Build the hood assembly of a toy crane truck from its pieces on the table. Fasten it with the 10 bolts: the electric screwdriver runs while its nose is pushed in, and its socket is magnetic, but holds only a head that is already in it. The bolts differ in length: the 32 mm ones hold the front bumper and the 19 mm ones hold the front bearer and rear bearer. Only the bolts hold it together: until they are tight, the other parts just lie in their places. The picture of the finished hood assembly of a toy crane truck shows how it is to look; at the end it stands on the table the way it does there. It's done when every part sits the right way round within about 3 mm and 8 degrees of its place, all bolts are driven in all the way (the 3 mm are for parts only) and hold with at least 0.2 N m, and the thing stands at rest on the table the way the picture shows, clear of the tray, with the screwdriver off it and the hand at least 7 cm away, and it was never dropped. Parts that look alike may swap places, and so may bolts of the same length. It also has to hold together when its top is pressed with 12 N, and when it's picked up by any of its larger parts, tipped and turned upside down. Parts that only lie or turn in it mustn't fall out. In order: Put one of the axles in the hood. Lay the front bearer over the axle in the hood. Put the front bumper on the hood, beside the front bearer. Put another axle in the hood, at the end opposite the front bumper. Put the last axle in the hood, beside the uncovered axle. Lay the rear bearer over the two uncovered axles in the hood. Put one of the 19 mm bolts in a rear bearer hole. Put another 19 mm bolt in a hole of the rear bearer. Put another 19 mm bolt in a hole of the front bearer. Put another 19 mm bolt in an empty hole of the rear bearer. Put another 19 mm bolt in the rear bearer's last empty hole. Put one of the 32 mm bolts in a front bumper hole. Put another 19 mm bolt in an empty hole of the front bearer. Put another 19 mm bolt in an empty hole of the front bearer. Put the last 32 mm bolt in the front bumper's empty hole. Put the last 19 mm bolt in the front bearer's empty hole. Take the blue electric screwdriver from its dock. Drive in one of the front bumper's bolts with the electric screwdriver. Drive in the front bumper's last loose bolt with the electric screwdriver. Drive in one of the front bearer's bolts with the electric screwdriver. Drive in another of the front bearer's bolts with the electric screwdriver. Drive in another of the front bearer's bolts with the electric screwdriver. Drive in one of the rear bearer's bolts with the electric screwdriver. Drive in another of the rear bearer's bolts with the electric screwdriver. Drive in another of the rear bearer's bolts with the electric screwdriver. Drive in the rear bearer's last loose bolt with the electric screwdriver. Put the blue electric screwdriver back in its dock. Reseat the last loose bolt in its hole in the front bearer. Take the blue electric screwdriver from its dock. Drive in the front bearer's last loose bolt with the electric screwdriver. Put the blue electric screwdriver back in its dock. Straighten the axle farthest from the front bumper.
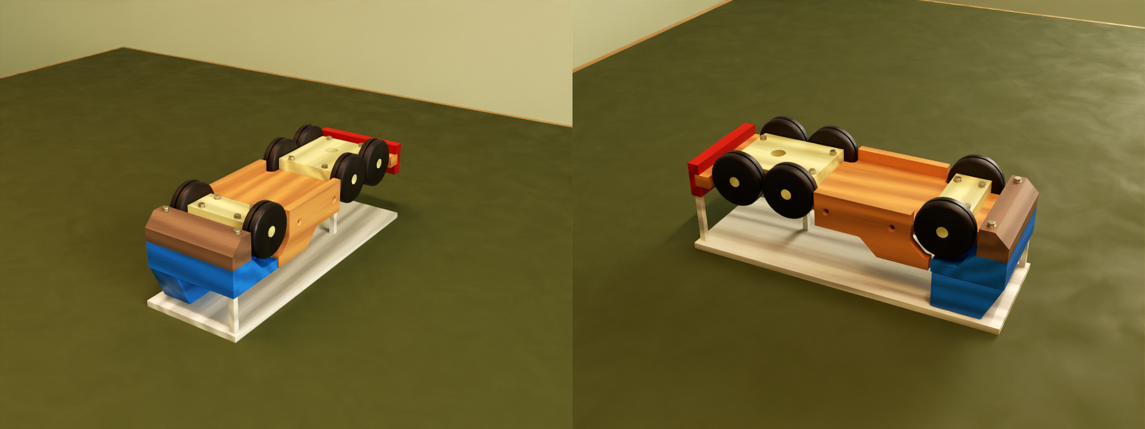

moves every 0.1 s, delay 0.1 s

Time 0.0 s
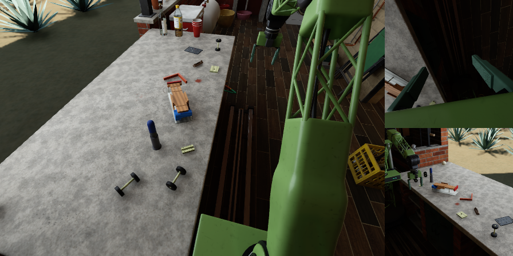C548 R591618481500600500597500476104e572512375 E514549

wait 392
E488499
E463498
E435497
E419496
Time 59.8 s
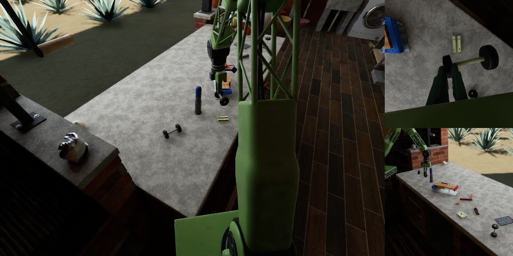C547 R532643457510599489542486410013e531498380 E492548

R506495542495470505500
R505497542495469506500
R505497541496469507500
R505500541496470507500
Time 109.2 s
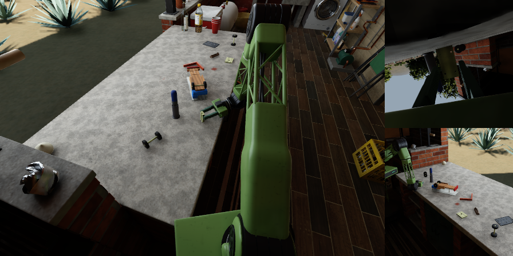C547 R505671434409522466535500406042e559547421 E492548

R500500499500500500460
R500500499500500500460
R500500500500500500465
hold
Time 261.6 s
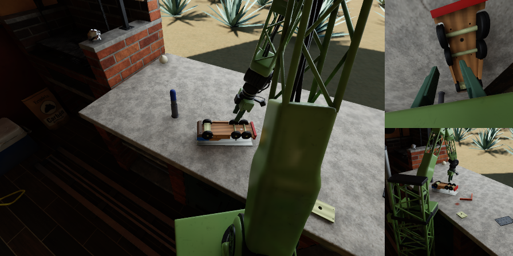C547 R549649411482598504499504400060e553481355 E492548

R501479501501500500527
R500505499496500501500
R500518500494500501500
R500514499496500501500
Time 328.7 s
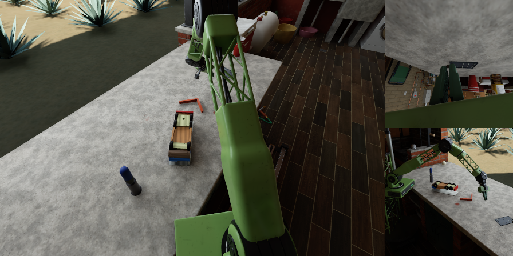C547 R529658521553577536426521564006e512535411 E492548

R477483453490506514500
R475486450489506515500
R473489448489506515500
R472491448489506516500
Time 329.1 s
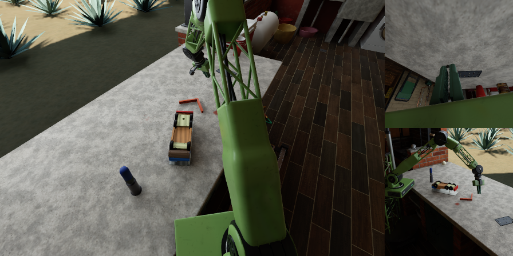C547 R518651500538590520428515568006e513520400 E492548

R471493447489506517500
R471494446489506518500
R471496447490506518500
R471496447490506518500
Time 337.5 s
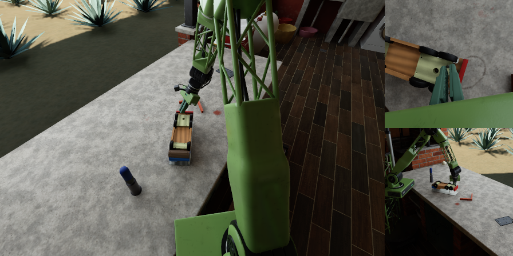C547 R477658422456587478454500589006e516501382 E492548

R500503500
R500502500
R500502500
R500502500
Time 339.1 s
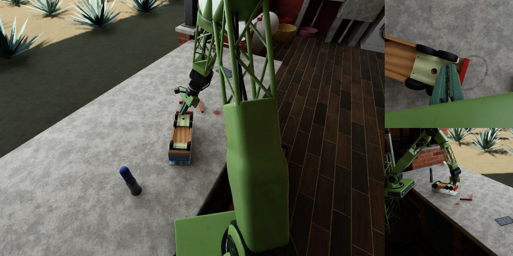C547 R477661422456587478454500589006e516503384 E492548

R500500501500500500504
hold
R500500500
hold
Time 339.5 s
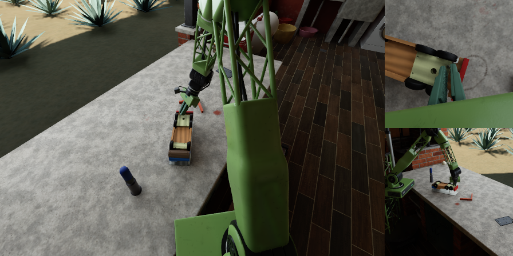C547 R477661422456587478454500589010e516503384 E492548

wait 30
R500498500
R500494500
R500489500
R501483501
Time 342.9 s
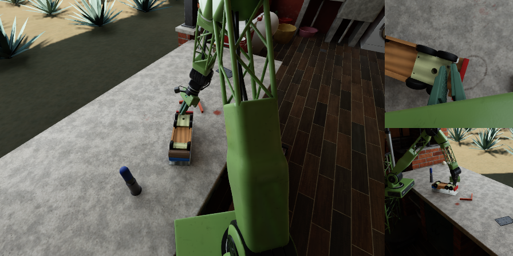C547 R477658422456587478454500589010e516501382 E492548

R503480505502499499500
R508481512504498497500
R514484521505497495500
R521486532506497493500
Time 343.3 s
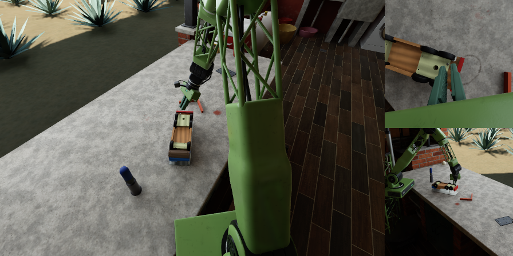C547 R481650428461590481452497587010e518497377 E492548

R526490540507496491500
R530493544508496489500
R531496546509496487500
R530497546509496487500
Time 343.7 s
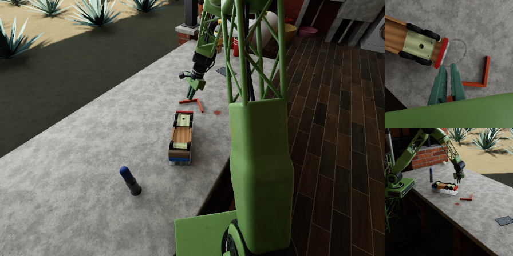C547 R493646447476597490446495584010e521498378 E492548

R529499547508497487500
R531500548508497487500
R531501548509497487500
R532501547509497486500
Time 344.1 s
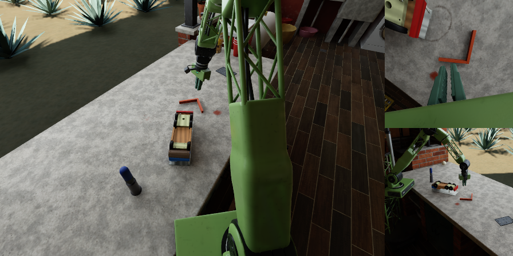C547 R504646465492600499441496581010e522502384 E492548

R532501547509497486500
R531502548509497487500
R531504549509497487500
R531505548510498488500
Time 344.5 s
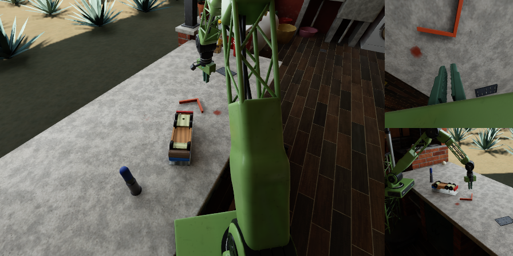C547 R520647489514598514437498577010e523510392 E492548

R531505547510498488500
R530505547509497488500
R529506547509497488500
R530507546510497489500
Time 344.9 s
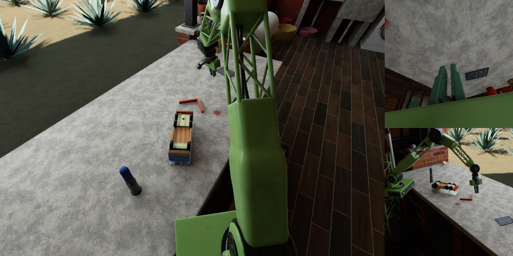C547 R531648507527593526434499575010e525519401 E492548

R530507546510497489500
R530509547510497489500
R529510547510496490500
R528510546510496490500
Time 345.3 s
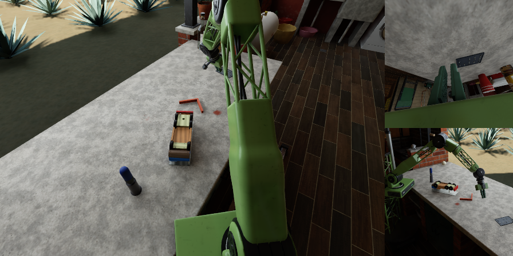C547 R544651527539583540430499572010e528531411 E492548

R528512546510496491500
R527515546510496491500
R527517545509496491500
R525519544509495492500
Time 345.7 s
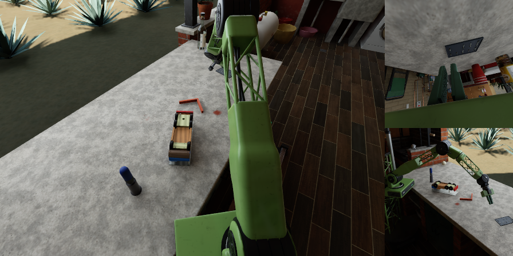C547 R558658550548570554426499567010e532547421 E492548

R524522541508495493500
R522527537507496494500
R517530530506497495500
R512530520504497496500
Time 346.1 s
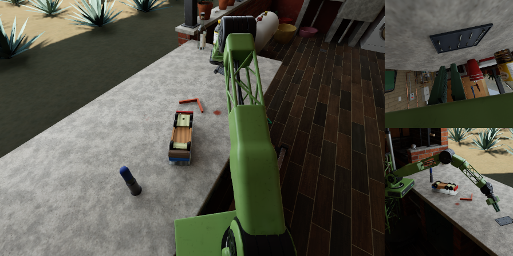C547 R566667564550561562422499563010e537565430 E492548

R506525511
R502519505
R500511501
R500505500
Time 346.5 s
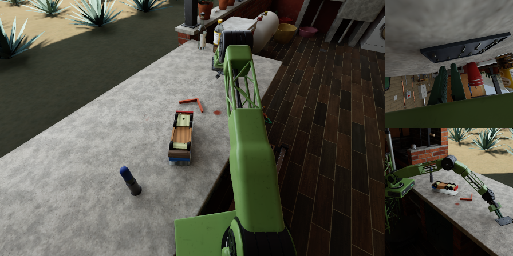C547 R568677569550558565421500561010e538573433 E492548

hold
hold
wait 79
R502501503
R504501506500501500500
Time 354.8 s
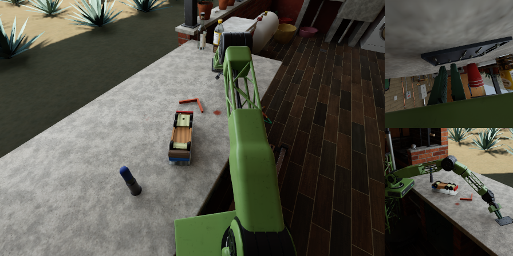C547 R568677569550558565421500561010e538574434 E492548

R507503509500503500500
R509504512500503500500
R509505512500503500500
R508504509
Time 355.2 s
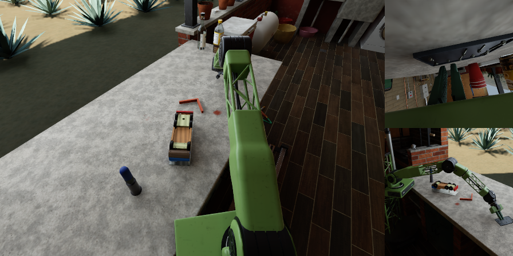C547 R572679574553558562424500565010e539581436 E492548

R504504505500501499500
R502507502
R500505501
R500503500
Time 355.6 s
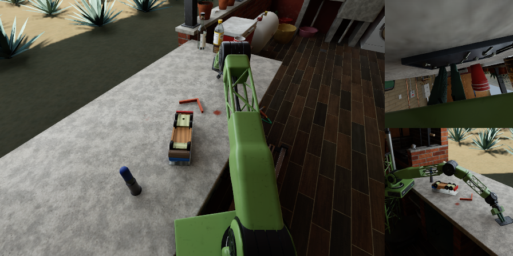C547 R573681575554558562424501565010e539584437 E492548

R500502500
hold
hold
R500501500500500500490
hold
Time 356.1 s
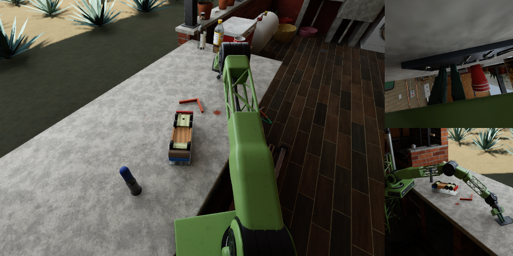C547 R573681575554557562424501565010e539585437 E492548

hold
hold
hold
hold
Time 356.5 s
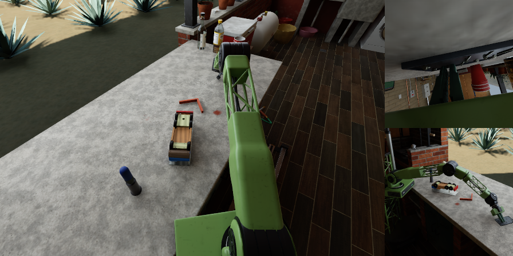C547 R573681575554557562424501565006e539585437 E492548

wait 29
R500500500
R500496500
R500490500
R500482500
R499477499
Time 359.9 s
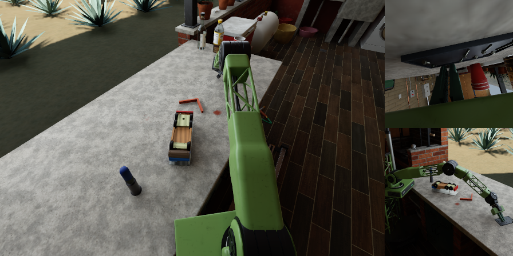C547 R573676575554557562424501565006e539582436 E492548

R498474495500501501500
R495473491499501502500
R490470482497501504500
R484470472495502505500
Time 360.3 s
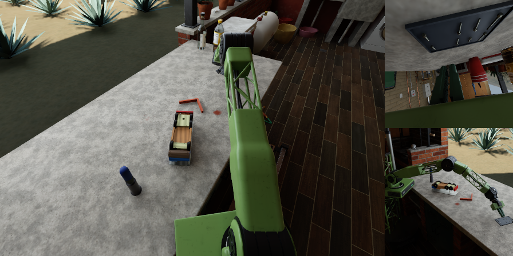C547 R571665571553560560425499566006e538569432 E492548

R480472462493502507500
R477478458492502508500
R475481455491503508500
R473484454491503509500
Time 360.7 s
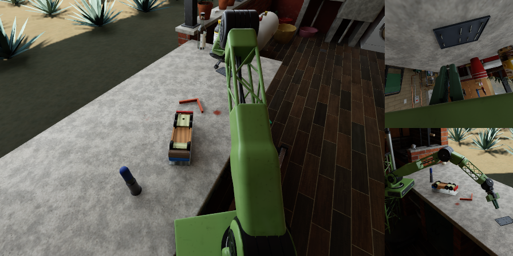C547 R561654553548571552427498569006e535548422 E492548

R474486453491503510500
R474487451490502510500
R471489451490502510500
R471490450491502510500
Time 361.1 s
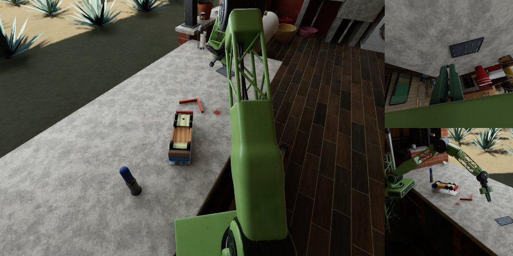C547 R548648530537584540430497571006e531531411 E492548

R472493450491502510500
R472494450491502510500
R471495451491502511500
R471495451491502511500
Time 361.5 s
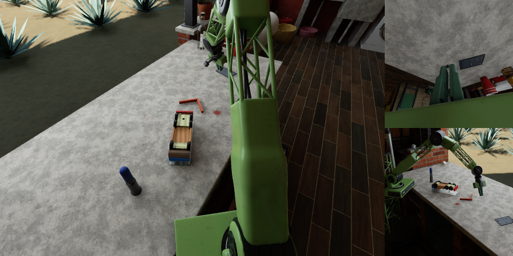C547 R538645511526592530432496574006e529517400 E492548

R471495451491502511500
R470496450491502511500
R470496450491502511500
R469497450492502511500
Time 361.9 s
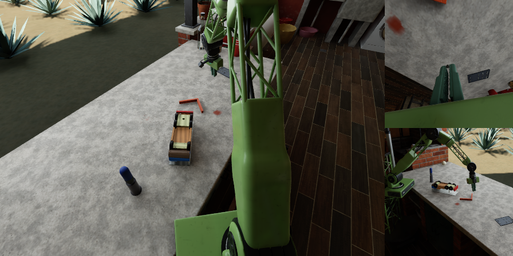C547 R525643489512598518435494576006e527507389 E492548

R469499450492502511500
R470499450492502512500
R471499451492502512500
R470499450492503511500
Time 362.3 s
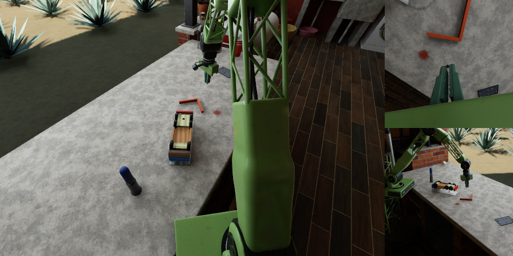C547 R511642464494600506440492579006e525498380 E492548

R469501450492503511500
R470502450492502511500
R470502451492502511500
R470502450492503511500
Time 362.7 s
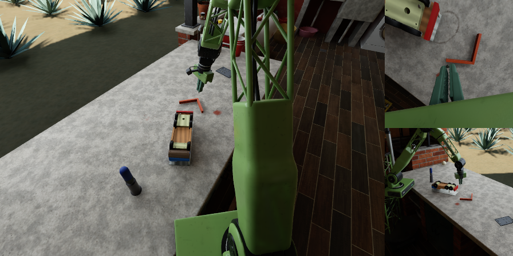C547 R498643442479598496444492583006e524493372 E492548

R470503450492503511500
R471504450493503510500
R471507451492504510500
R471509452492504509500
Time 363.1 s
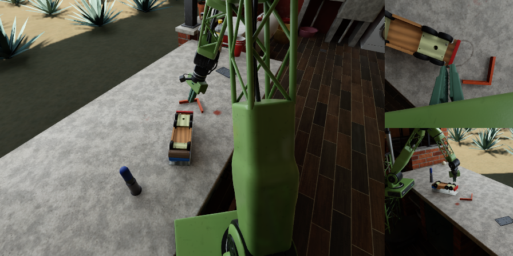C547 R485645421465593487450493587006e521489367 E492548

R474511456492503508500
R477514460492502506500
R484518471493502504500
R490520482495501503500
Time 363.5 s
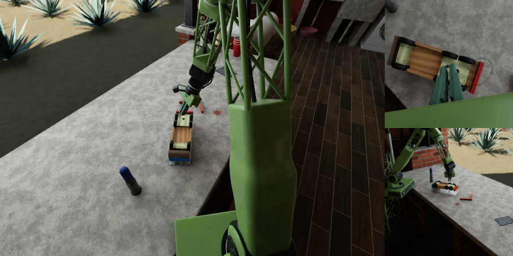C547 R477651406457588479454498589006e517491368 E492548

R495518491497501501500
R498515496498500500500
R500510498
R501507500
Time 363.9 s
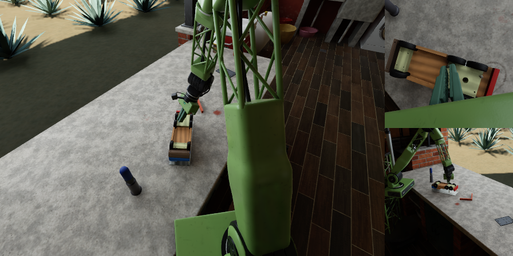C547 R476657404457587477454501589006e515495374 E492548

hold
hold
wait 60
R500501501
R500502501499500501500
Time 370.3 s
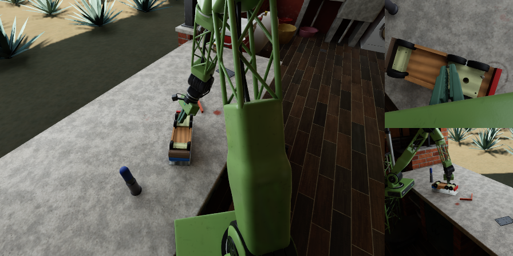C547 R476658404457587477454500589006e515496375 E492548

hold
R500502500
hold
hold
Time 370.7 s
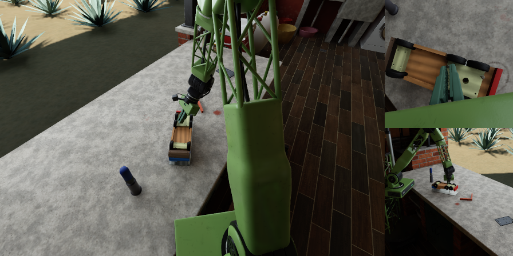C547 R476658404456587476454501589006e515497376 E492548

hold
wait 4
R500501499501500500500
hold
hold
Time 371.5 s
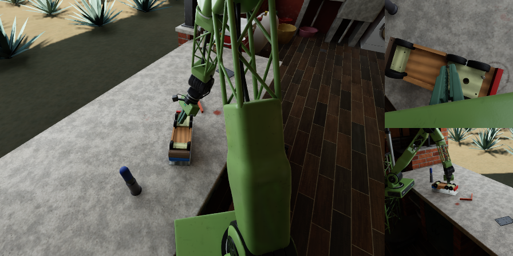C547 R476659404456587477454500589006e515496376 E492548

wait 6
R500501500
R500502500
R500502500
R500502500
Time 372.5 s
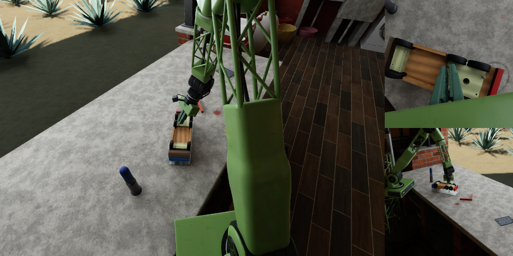C547 R476659404456587477454500589006e514497376 E492548

R500502500
R500502500
R500502500
hold
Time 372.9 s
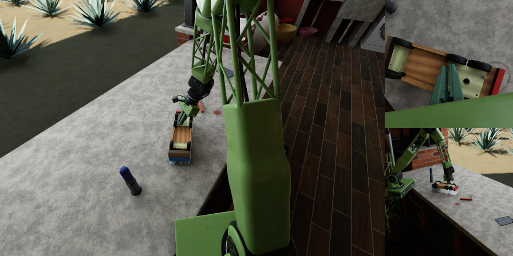C547 R476660404456587477454500589006e514497377 E492548

R500501500
hold
hold
hold
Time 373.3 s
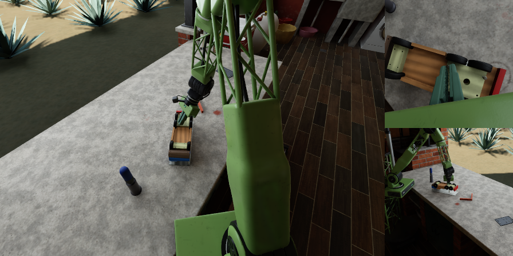C547 R476660404456587477454500589006e514498377 E492548

hold
R500500500500500500515
R500500500500500500504
hold
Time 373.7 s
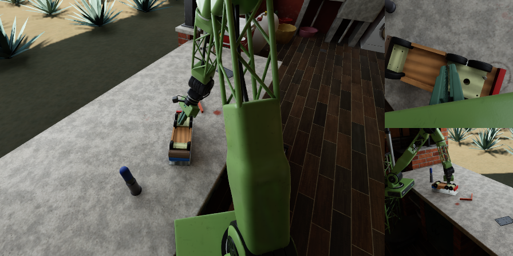C547 R476660404456587477454500589019e514498377 E492548

hold
hold
hold
hold
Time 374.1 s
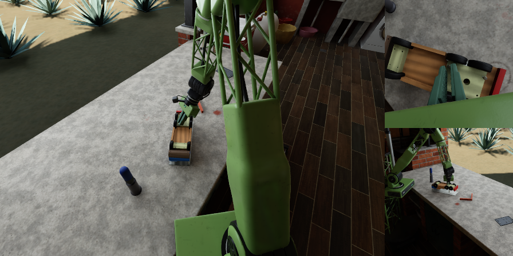C547 R476660404456587477454500589010e514498377 E492548

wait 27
R499499500
R499495500
R500490500
R501485501501500500500
R502482504502500500500
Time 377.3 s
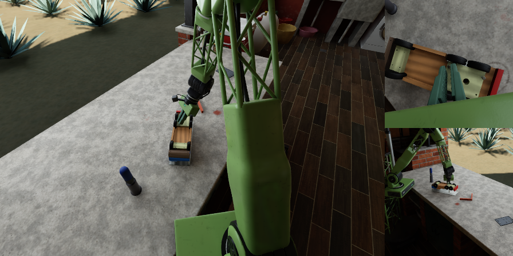C547 R476656404456587478454499589010e515495373 E492548

R505480511503499499500
R509482520505498498500
R514485531506497497500
R519487540507497495500
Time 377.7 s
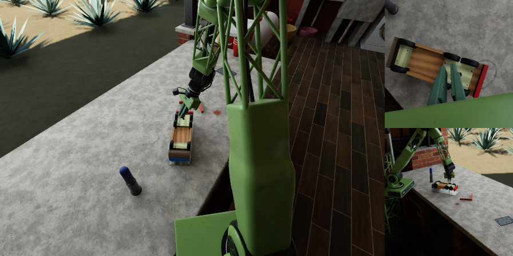C547 R480648413459590483451495587010e518491369 E492548

R522490546507497493500
R522492547507496492500
R523496549507496492500
R524498549507496491500
